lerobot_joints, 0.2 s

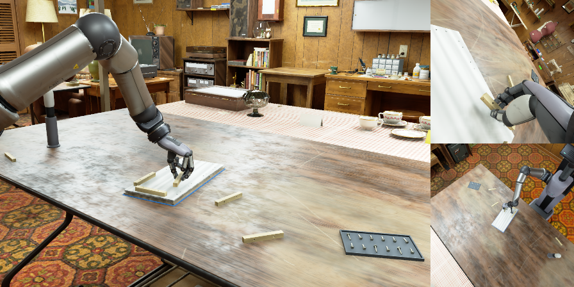R joints 130 23 21 97 90 57 -58, 546 -238 48, -1 0 -100, 48 -88 0, 6, tips 12 28 104, 20 46 105, 5 47 106, -8 36 47. Torso joints 655. Base. Camera -221 -957 438, 76 59 -27, 62 -79 1
{"j1.pos": 129.9, "j2.pos": 22.5, "j3.pos": 20.6, "j4.pos": 97.2, "j5.pos": 90.1, "j6.pos": 57.4, "j7.pos": -58.1, "grip.pos": 8, "thumb_x.pos": 12.3, "thumb_y.pos": 27.7, "thumb_z.pos": 104.4, "index_x.pos": 19.8, "index_y.pos": 46.4, "index_z.pos": 105.5, "middle_x.pos": 4.9, "middle_y.pos": 47.1, "middle_z.pos": 105.6, "ring_x.pos": -8.3, "ring_y.pos": 35.8, "ring_z.pos": 47.1, "t1.pos": 655.1, "forward.pos": 0.0, "left.pos": 0.0, "turn_left.pos": 0.0}

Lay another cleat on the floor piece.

{"j1.pos": 126.3, "j2.pos": 21.1, "j3.pos": 21.1, "j4.pos": 90.7, "j5.pos": 96.0, "j6.pos": 62.6, "j7.pos": -54.2, "grip.pos": 0, "thumb_x.pos": 13.5, "thumb_y.pos": 39.3, "thumb_z.pos": 100.6, "index_x.pos": 18.2, "index_y.pos": 39.8, "index_z.pos": 103.4, "middle_x.pos": 4.4, "middle_y.pos": 41.1, "middle_z.pos": 102.6, "ring_x.pos": -8.3, "ring_y.pos": 35.0, "ring_z.pos": 47.8, "t1.pos": 655.1, "forward.pos": 0.0, "left.pos": 0.0, "turn_left.pos": 0.0}
